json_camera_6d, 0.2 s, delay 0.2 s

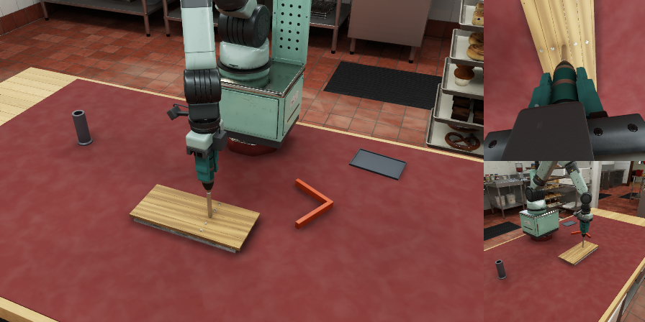R -80 24 1063, 0 81 59, -39 55 -74, 32. Camera 811, -1 -81 -59
{"arm": {"position": [-0.080, 0.024, 1.063], "rotation": [0.921, 0.228, -0.317, -0.390, 0.547, -0.741], "gripper": 0.032}}

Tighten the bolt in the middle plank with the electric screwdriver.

{"arm": {"position": [-0.080, 0.024, 1.061], "rotation": [0.921, 0.230, -0.316, -0.391, 0.546, -0.741], "gripper": 0.001}}
